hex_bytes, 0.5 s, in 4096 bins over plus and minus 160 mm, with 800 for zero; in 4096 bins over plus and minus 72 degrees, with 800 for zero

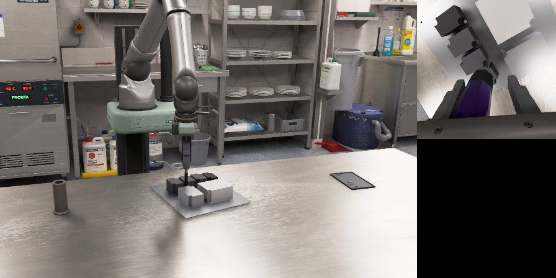R -66 450 1315, 0 100 8, 8 8 -99, 57. Base. Camera 595, 0 29 96, 100 -2 0

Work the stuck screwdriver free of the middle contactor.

80D7BB7C07BB7FD6F13C5800800800
